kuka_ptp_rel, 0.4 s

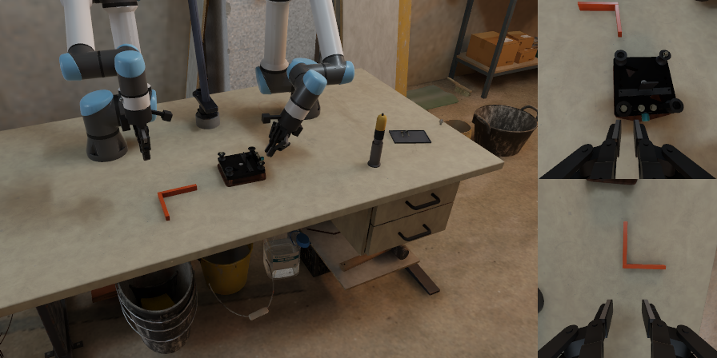R joints -6 -15 125 110 90 -96, 431 -326 961, 0 0 -100, 100 0 0, 40. L joints 10 8 124 129 60 -87, 448 90 872, -13 -48 -87, -99 14 7, 17. Camera 1672 -469 1715, -74 33 -59, 40 91 1

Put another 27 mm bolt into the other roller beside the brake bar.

L: PTP_REL {A1 -5.25, A2 -6.78, A3 4.03, A4 -3.08, A5 9.61, A6 26.22}
